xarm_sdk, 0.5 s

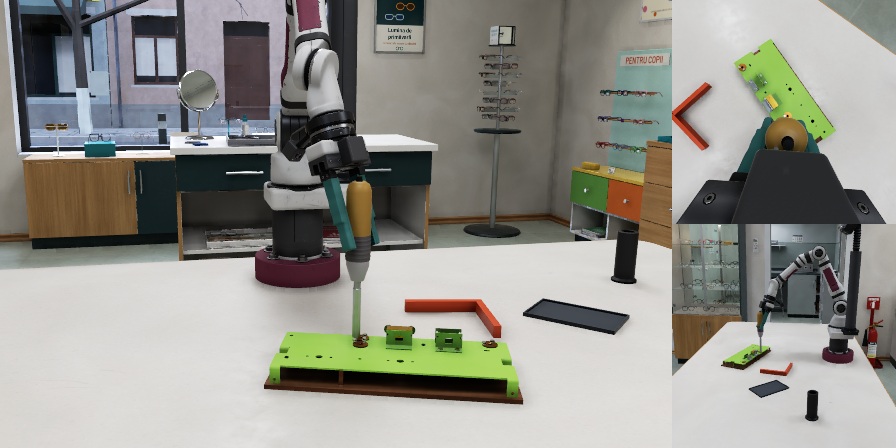R 432 10 173, 33 19 -93, 50 -87 0, 34. Camera 1318 -231 385, -95 22 -20, 23 97 1
arm.set_servo_cartesian([431.9, 10.2, 173.3, 180.0, -22.1, 30.1])
arm.set_gripper_position(366)

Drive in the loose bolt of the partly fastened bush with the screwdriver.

arm.set_servo_cartesian([432.8, 10.1, 170.2, 180.0, -22.4, 29.9])
arm.set_gripper_position(13)
